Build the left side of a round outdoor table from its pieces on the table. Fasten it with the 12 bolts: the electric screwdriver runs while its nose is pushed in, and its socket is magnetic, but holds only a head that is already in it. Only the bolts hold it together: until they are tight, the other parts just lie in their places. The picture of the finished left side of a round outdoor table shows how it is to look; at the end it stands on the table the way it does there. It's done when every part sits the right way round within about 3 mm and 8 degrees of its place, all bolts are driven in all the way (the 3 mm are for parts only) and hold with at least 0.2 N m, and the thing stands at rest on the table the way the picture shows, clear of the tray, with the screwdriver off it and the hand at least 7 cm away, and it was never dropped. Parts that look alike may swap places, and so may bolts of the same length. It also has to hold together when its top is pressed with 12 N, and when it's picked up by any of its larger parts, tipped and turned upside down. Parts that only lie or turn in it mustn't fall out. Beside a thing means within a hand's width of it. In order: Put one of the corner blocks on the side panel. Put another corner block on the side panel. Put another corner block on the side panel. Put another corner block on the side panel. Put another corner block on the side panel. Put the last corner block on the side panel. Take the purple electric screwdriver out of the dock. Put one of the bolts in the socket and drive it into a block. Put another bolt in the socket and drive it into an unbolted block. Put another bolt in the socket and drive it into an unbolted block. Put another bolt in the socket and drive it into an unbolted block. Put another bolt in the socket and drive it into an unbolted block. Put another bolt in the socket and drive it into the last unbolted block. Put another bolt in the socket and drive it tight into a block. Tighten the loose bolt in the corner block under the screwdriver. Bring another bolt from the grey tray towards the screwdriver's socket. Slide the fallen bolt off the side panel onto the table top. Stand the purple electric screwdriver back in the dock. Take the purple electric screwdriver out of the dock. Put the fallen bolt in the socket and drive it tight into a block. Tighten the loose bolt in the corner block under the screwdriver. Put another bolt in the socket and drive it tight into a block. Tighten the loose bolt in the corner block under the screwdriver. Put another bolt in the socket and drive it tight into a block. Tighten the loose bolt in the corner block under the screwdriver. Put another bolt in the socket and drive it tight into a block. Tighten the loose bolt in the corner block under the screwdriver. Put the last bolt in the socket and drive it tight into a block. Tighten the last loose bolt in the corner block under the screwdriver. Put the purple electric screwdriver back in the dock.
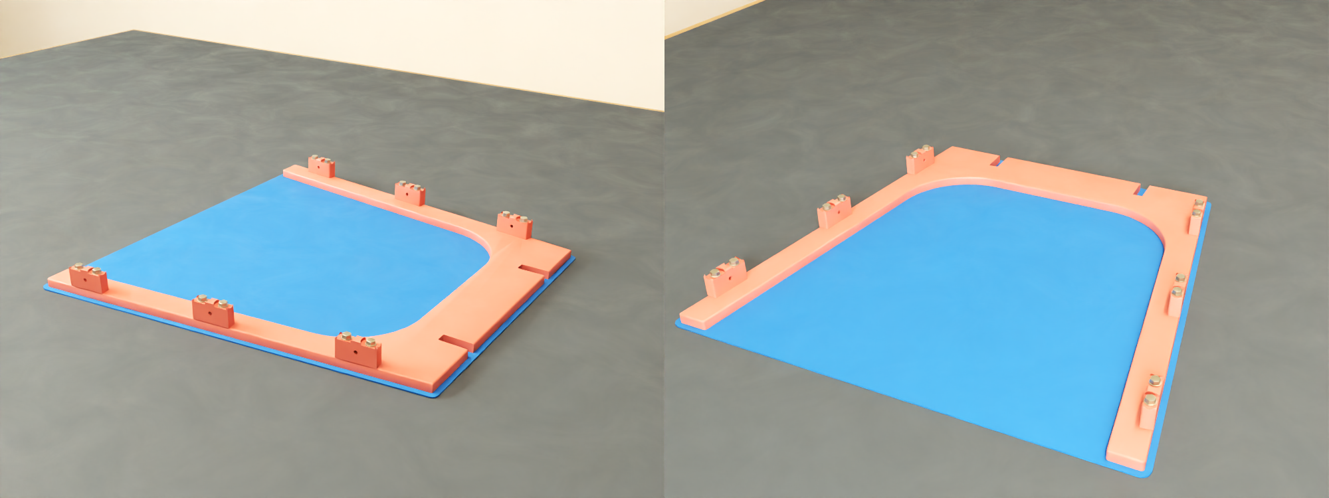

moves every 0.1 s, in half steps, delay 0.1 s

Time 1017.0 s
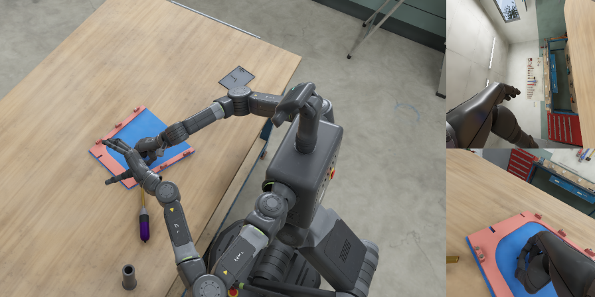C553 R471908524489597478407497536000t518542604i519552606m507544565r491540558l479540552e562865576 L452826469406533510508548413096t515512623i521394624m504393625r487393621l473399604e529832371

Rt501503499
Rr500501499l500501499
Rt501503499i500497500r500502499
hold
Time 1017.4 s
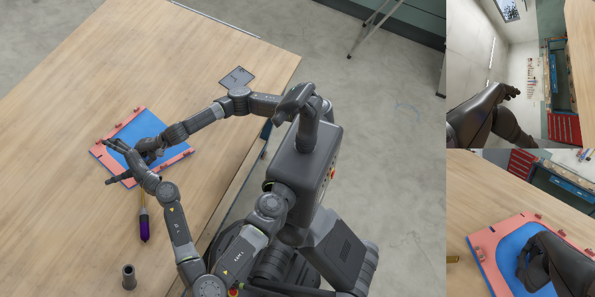C553 R471908524489597478407497536000t517543604i519552605m507545563r490542557l479541551e562865576 L452826469406533510508548413096t515512623i521394624m504393625r487393621l473399604e529832371

hold
Rt501504499i501497499
R502496501
R502494501
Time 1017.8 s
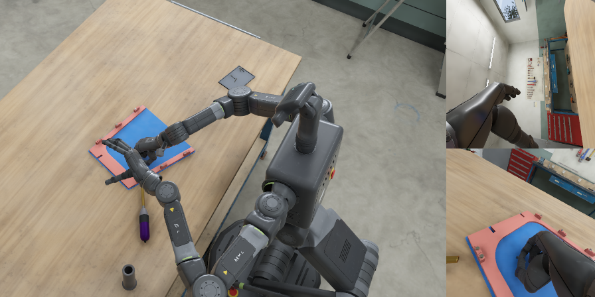C553 R471907524489597478407497536000t518543604i519551606m507545563r490543556l478542551e562865576 L452826469406533510508548413096t515512623i521394624m504393625r487393621l473399604e529832371

R502488501t500503499i500497499
R503484500i500496498l500500501
R504482501t501504498
R503484503
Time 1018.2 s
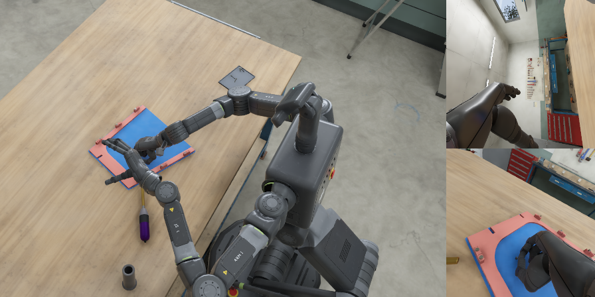C553 R471906524489597478407497536000t517544605i520551607m507545563r490543556l479542551e562864577 L452826469406533510508548413096t515512623i521394624m504393625r487393621l473399604e529832371

R502488501l500500499
R502492501l500500499
hold
hold
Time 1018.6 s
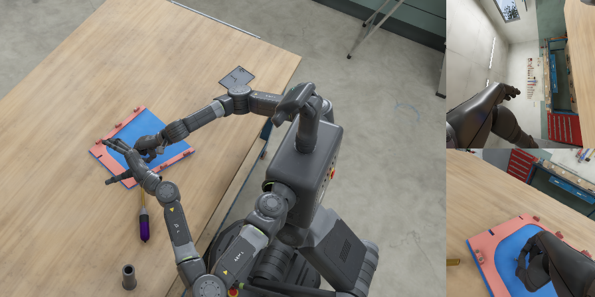C553 R471904524489597478407497536000t517544605i519551607m507545563r490543556l478542551e562863577 L452826469406533510508548413096t515512623i521394624m504393625r487393621l473399604e529832371

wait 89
R502496501
R503492505500498500500t501500500i500499499m500500502r500499502l500499502
R504484511500496500500t500495501i499504500m500499505r500499505l500498504
R503480515t500492502i499507501m500499506r500497508l501497506
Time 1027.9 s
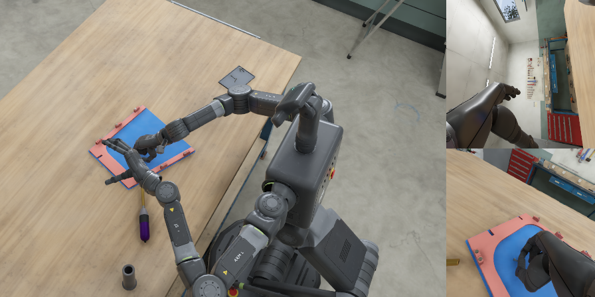C553 R471903525489597478406497535000t518544605i519552607m507545564r490543557l478541552e562863577 L452826469406533510508548413096t515512623i521394624m504393625r487393621l473399604e529832371

R503478515500496500500r500499506l501498506
R501482511t500495501r500499505l500499505
R501486508m500500502r500499503
Rr500499502
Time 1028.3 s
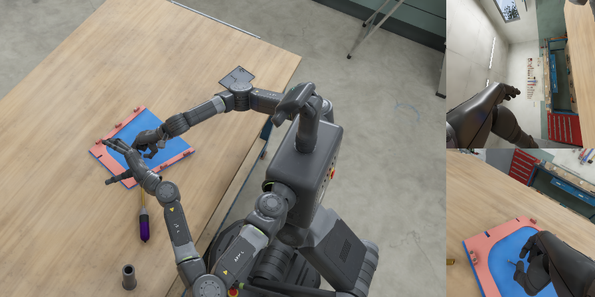C553 R471900528490597477406497533000t517536606i518558608m507544569r490541564l479539559e563861579 L452826469406533510508548413096t515512623i521394624m504393625r487393621l473399604e529832371

R503496503m499500502
R503496503m499500502
Rm500500502
Rm500500502
Rm500500502
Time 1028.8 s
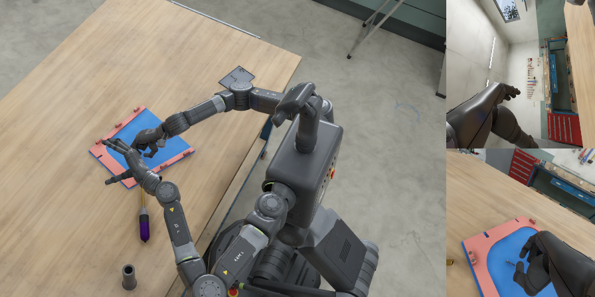C553 R471899528490597477406497533000t517536606i518558608m506544572r490540566l479539559e563861580 L452826469406533510508548413096t515512623i521394624m504393625r487393621l473399604e529832371

Rm500500502
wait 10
R501502498
R501508493
R499514489
R499516486
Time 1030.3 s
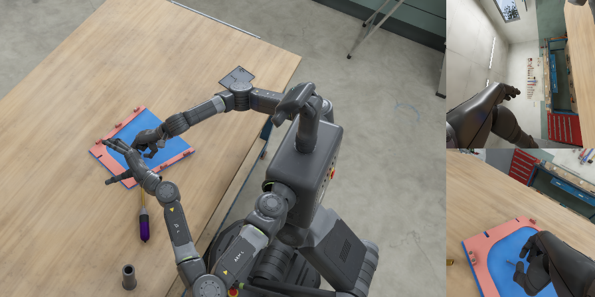C553 R471900528490597477406498533000t517536606i518558608m506543574r490540566l479539559e563861579 L452826469406533510508548413096t515512623i521394624m504393625r487393621l473399604e529832371

R499514489
R499510492
R500506497
R501504498
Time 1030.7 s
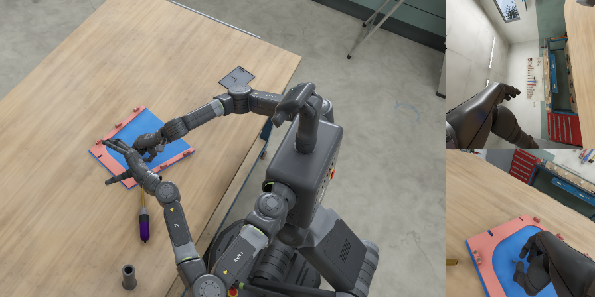C553 R470903525490597477406497533000t517536606i518558608m506543574r490540566l479539559e562863577 L452826469406533510508548413096t515512623i521394624m504393625r487393621l473399604e529832371

R501504498
R503506500
R503510500
R502510501
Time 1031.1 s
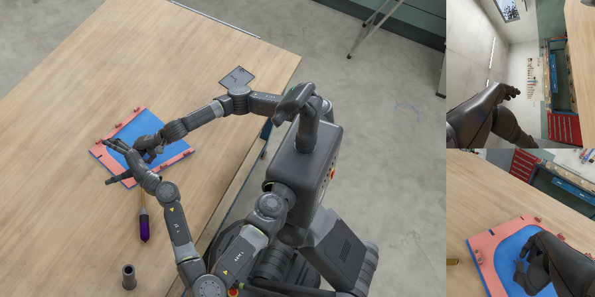C553 R470905525490597477406498533000t517536606i518558608m506543574r490540566l479539559e562864576 L452826469406533510508548413096t515512623i521394624m504393625r487393621l473399604e529832371

R502510501
R502510501499498502500
R502512501
R502510501
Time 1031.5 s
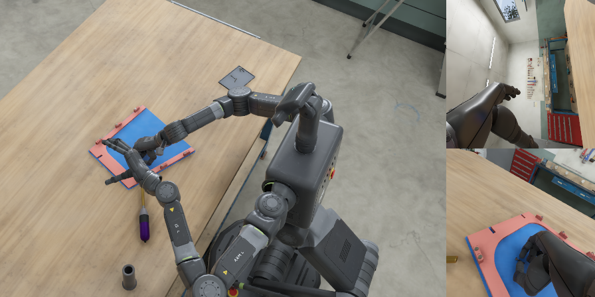C553 R470908525490597477405497532000t517536606i518558608m506543574r490540566l479539559e563865576 L452826469406533510508548413096t515512623i521394624m504393625r487393621l473399604e529832371

R502514501
R503518500e500502497
R503520500
Rt500499502
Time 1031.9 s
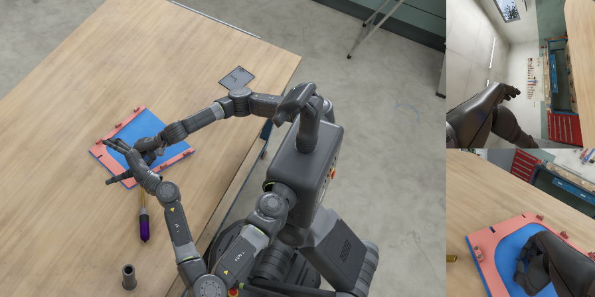C553 R470908525489597477405497532000t518536605i519558607m506543574r490540566l478539559e563865576 L453825469406533510508548413096t515512623i521394624m504393625r487393621l473399604e529832371

Rt500502500i500497499m500500499r500500499l501500499
Rt500506498i501493497m500500497r500500497l501500497
Rt501510496i502490495
Rm500500497r500500497
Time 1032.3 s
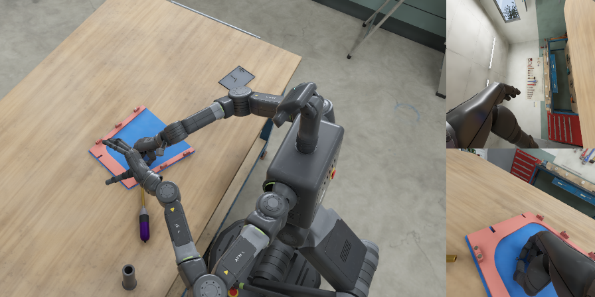C553 R470909525489597477405496532000t518538603i519555605m506544573r490540565l479539558e563865576 L453826469406533510508548413096t515512623i521394624m504393625r487393621l473399604e529832371

Ri501494498m500500497r500500497l501500498
Rt500505499i500497500m500500497l501501498
Rt500502501i500498502m500500497r500500497l500500498
Rt500500502i500501503m500500497r500501498l500501498
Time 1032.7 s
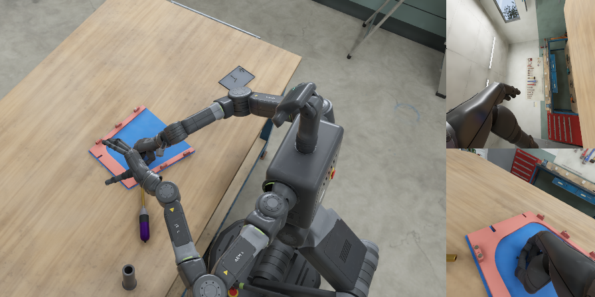C553 R470909525489597477405497532000t518543602i520550603m507544569r490540561l480539555e563865576 L452826469406533510508548413096t515512623i521394624m504393625r487393621l473399604e529832371

Rt500498503i499502503m500500499l499501499
Rm500500501r500501501l500501501
Ri499501502m500500502r500500502l500500502
Rt500499502m499500502r500500503
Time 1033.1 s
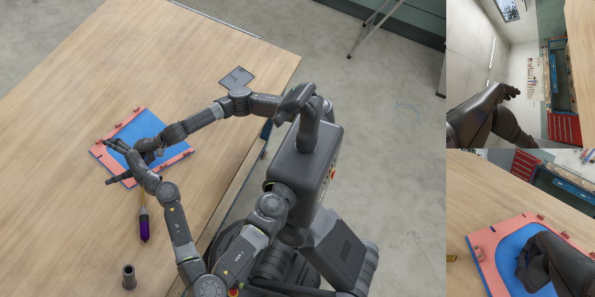C553 R470909525488597477405496532000t518543603i520551604m507544567r490541559l479540554e563865576 L452826469406533510508548413096t515512623i521394624m504393625r487393621l473399604e529832371

Rm499500502
Rl500500501
Rm500500501
R507514501
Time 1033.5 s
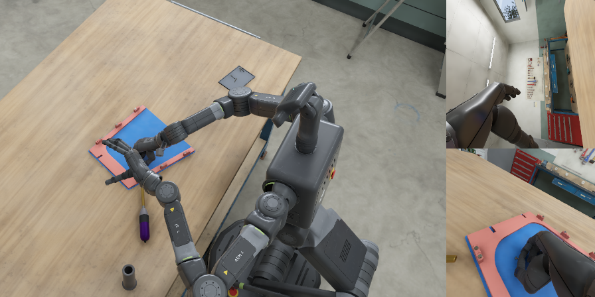C553 R470909525488597477405496532000t519543603i520552605m506544570r490541562l479540556e563865576 L452826469406533510508548413096t515512623i521394624m504393625r487393621l473399604e529832371

hold
hold
hold
hold
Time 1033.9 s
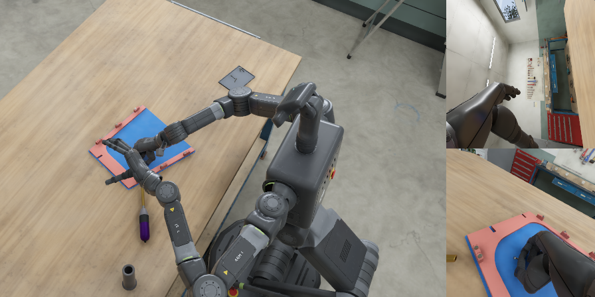C553 R470909525488597477405496532000t519543603i519552605m506544570r490541562l479540556e563865576 L452826469406533510508548413096t515512623i521394624m504393625r487393621l473399604e529832371

hold
hold
Rt499498502i500501501m500500501r500500501l500499501
Rt499495503i499504502m500500503r500500503l500499502
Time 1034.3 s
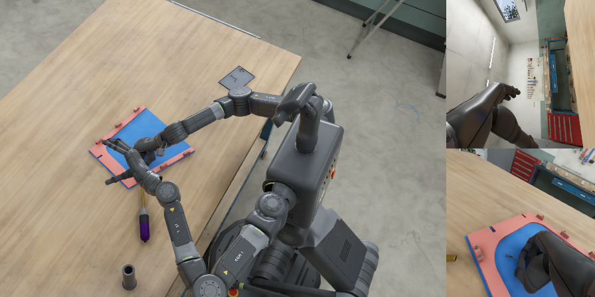C553 R470909525488597477405496532000t519542603i519552605m506544570r490541562l479540557e563865576 L452825469406533510508548413096t515512623i521394624m504393625r487393621l473399604e529832371

Rt499494503i499506502m500500504r500499503l500499503
Rt499494504i499506503
Rt499494504i499506503r500500501
Rt499494504i499505503
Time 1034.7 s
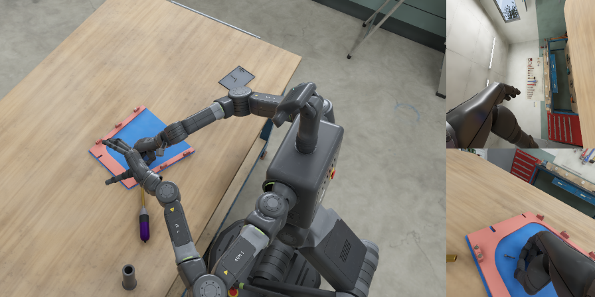C553 R470909525488597477405496532000t518540603i519555605m507544574r490540565l478539559e563865576 L452825469406533510508548413096t515512623i521394624m504393625r487393621l473399604e529832371

Rt499494504i499504503
hold
hold
Rt499499502i500499501
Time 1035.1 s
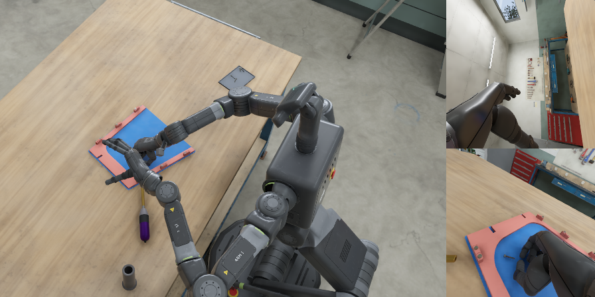C553 R470908525488597477405496532000t518537605i519558607m507544574r490540566l478539560e563865576 L453825469406533510508548413096t515512623i521394624m504393625r487393621l473399604e529832371

Rt500502500i501497499m500500499l501500499
Rt500507498i501493497m500500497r500500497l501500497
Rt501510496i502491495
Rt501510496i502491496m500500497r500500497
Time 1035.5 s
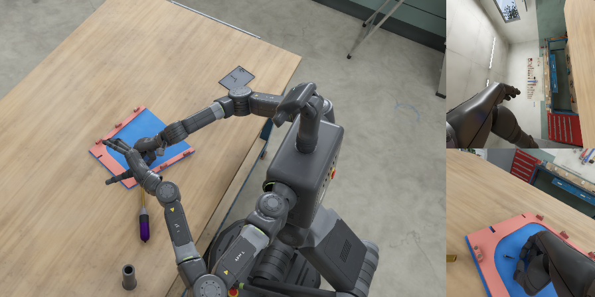C553 R470909525488597477405496532000t518538604i519556606m507544573r490540565l479539559e563865576 L453825469406533510508548413096t515512623i521394624m504393625r487393621l473399604e529832371

Rt501509496i501492496m500500497r500500497l501500497
Rm500500497r500500497
Rt501510495i500491496m500500497
Rt502511495i502490496m500500497r500500497l500500498
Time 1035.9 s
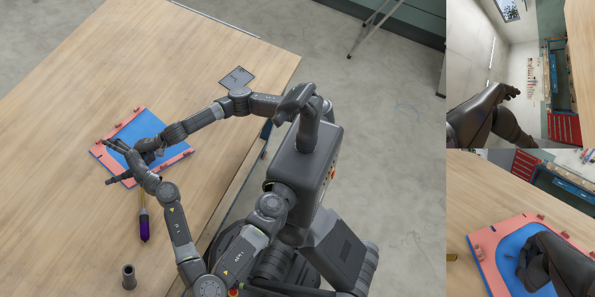C553 R470909524489597477405497532000t518545602i520551603m507544569r490540561l480539555e563865576 L452826469406533510508548413096t515512623i521394624m504393625r487393621l473399604e529832371

Rm500500497
Ri501489495m500500497r500501497l500501498
Rt504510496i502489494m500500497
Rt505511495i502489493l500501499
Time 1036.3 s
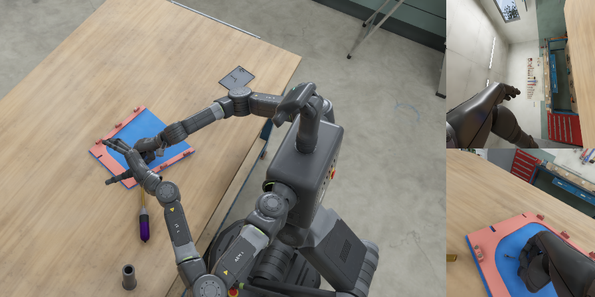C553 R470909525488597477405496532000t514547601i520549604m507544566r490541558l479539553e563865576 L452825469406533510508548413096t515512623i521394624m504393625r487393621l473399604e529832371

Rt505508499i501493497m500501498r499501499l500501499
Rt503493507i498506506m500500501r499501501l499501501
Rm500500505r500500504l500500503
Ri498509506m499499508r500499506l500499505
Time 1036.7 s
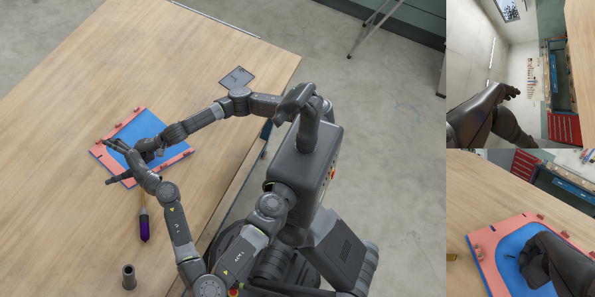C553 R470909525489597477405497532000t514552600i521542602m507544563r490542557l479540552e563865576 L452825469406533510508548413096t515512623i521394624m504393625r487393621l473399604e529832371

Rt504494505m499500507r500499506l501499505
Rm499500505r500499505l500499504
Rt505503500i501497499r500499502l500500502
Rt505511494i502489493m500500498r500500498l500500498
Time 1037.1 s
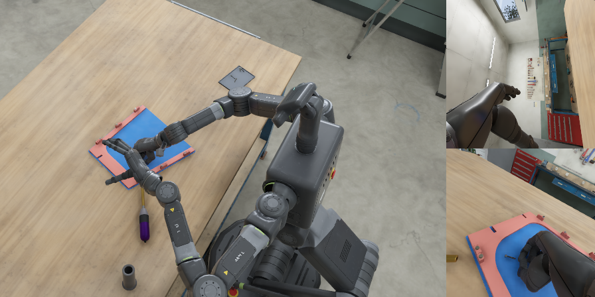C553 R470908524489597477405496532000t514546604i520549606m506544572r490541564l479539558e563865576 L452825469406533510508548413096t515512623i521394624m504393625r487393621l473399604e529832371

Rt505516490i503485489
Rt504513492i501487490l501500498
Rt504501499i500497497m500500501r500500501l501500501
Rt501489505i498510504m500500504r500500503l500500503
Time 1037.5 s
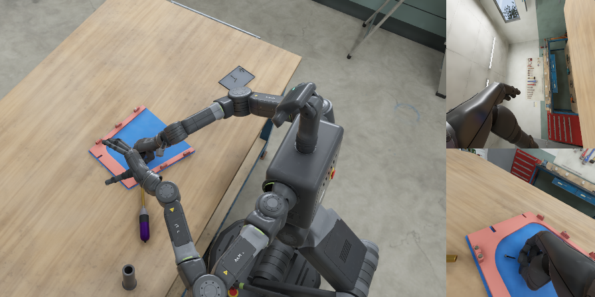C553 R470909525488597477405496532000t514550601i521546604m506544570r490541562l479539556e563865576 L452826469406533510508548413096t515512623i521394624m504393625r487393621l473399604e529832371

Rt500484506i498517507m500500505r500500504l500500503
Rt500483507i497516507
Rt501487506i496515506l500500501
Rt503490506i498510505
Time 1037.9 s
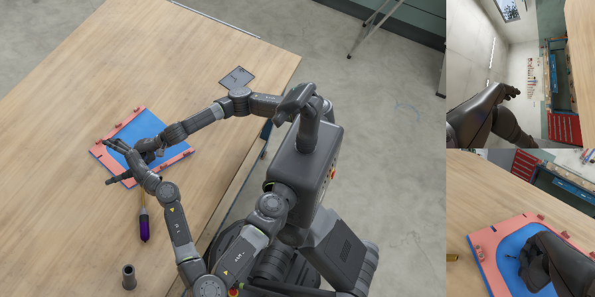C553 R470909524489597477405496532000t514545601i520551604m506544574r490541566l479539559e563865576 L452825469406533510508548413096t515512623i521394624m504393625r487393621l473399604e529832371

Rt503492505i498507504
Rt503493505
hold
Rt501499502i500500501
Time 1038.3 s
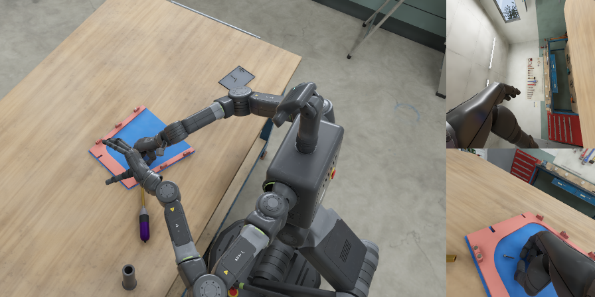C553 R470908525488597477405496532000t518537604i518559607m506544574r490541566l479539559e563865576 L453825469406533510508548413096t515512623i521394624m504393625r487393621l473399604e529832371

Rt500504500i501496499m500500498r500500498l500500498
Rt500508497i502491496m500500497r500500497
Rt500513494i502487494l501500497
Rt501514493i502488493m500500497r500500497
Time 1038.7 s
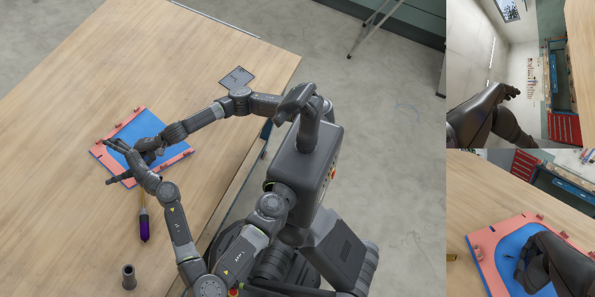C553 R470909525488597477405496532000t519541603i520554605m506544572r490541564l479539558e563865576 L453826469406533510508548413096t515512623i521394624m504393625r487393621l473399604e529832371

Rt501511495i502491496m500500497r500500497l501501498
Rt501508497i501493498m500500497l500500498
Rt502509496i502491497m500500497r500500497l500500498
Rt502510496i502490495m500500497l500500498
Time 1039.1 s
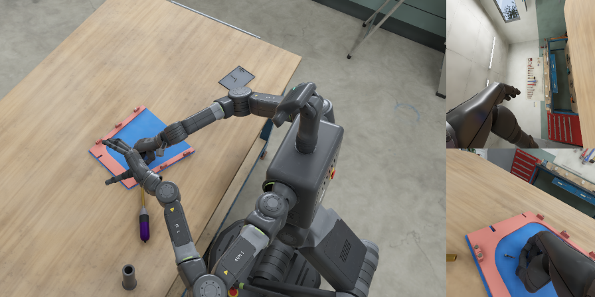C553 R470909525489597477405496532000t517546601i520551604m507544569r490541561l479540555e563865576 L452825469406533510508548413096t515512623i521394624m504393625r487393621l473399604e529832371

Rt503511495i502489494m500500497r500501497l500501498
Ri502489494m500500497r500501497l500501498
Rt504511495i502488493m500500497l500501498
Rm500501498r500501498
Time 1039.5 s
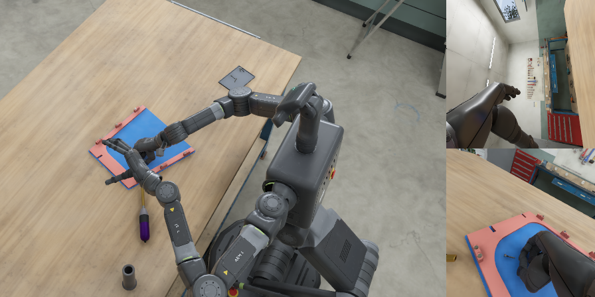C553 R470909525488597477405496532000t516546601i520551605m507544565r490541558l479540553e563865576 L452825469406533510508548413096t515512623i521394624m504393625r487393621l473399604e529832371

Rt505511495l500501499
Rt506510496i502489494m500501499r499501499l500501499
Rt503492507i498507506m500500502r499500502l500500501
Rm500499506r500499505l500499504
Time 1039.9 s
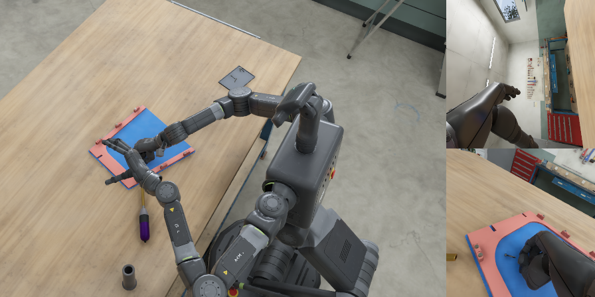C553 R470909525489597477405497532000t514552600i521542601m507545563r490542556l478541551e563865576 L452826469406533510508548413096t515512623i521394624m504393625r487393621l473399604e529832371

Rm499499508r500498507l501498506
Rm499499507r500499506l501498505
Rt504496504i499504503m499500505r500499505l501499504
Rt505503500i501497499m500500501r500500501l500500501
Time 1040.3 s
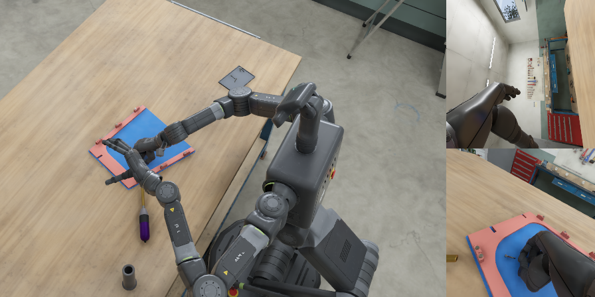C553 R470908524488596477405496532000t514546603i520548606m506543571r490541563l479539557e563865576 L452825469406533510508548413096t515512623i521394624m504393625r487393621l473399604e529832371

Rt505511495i502490494m500501498r500500498l500501498
R504512501t504510495i501491494l500501498
R506502499t503502499i500497497m501500500r501500500l501500500
R507496501t502492503i499505501m500500503r500500503l500499503
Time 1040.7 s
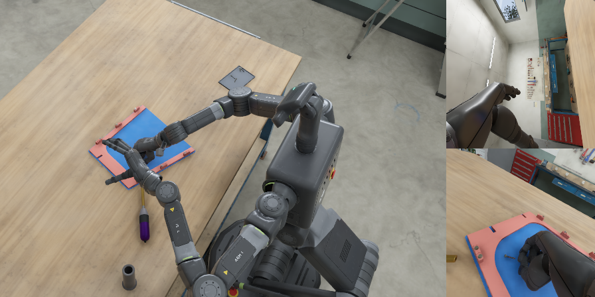C553 R470909525489597477405497532000t514550601i521546605m506544570r490541562l479540556e563865576 L452826469406533510508548413096t515512623i521394624m504393625r487393621l473399604e529832371

Rt500485506i498513504m500500504r500500504
Rt501485506
R502496501t504488505i498510503
hold
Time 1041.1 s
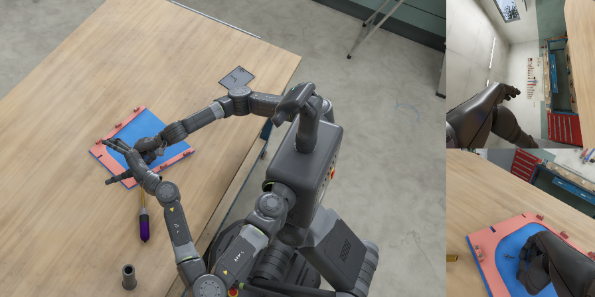C553 R470908525489597477405497532000t515539605i519557607m506544574r490540566l479539559e563865577 L452825469406533510508548413096t515512623i521394624m504393625r487393621l473399604e529832371

Rt503495502
Rt502494502i499503500
hold
hold
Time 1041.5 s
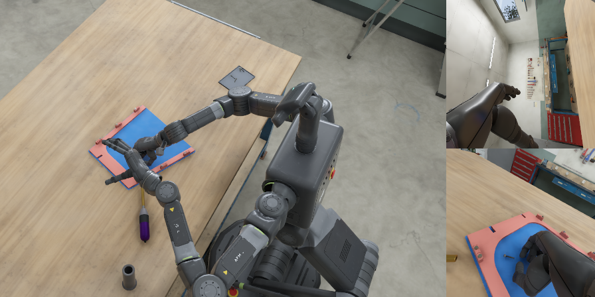C553 R470908525489597477405497532002t518534606i518559608m506544574r490540566l479539559e563865577 L452826469406533510508548413096t515512623i521394624m504393625r487393621l473399604e529832371

Rt500498501
hold
Rt499500500i500499500
Rt499503499i500497499m500500499r500500499l500500499
R502500501t500506498i501495498m500500497r500500497l501500497
R502502501t500507497i501494497
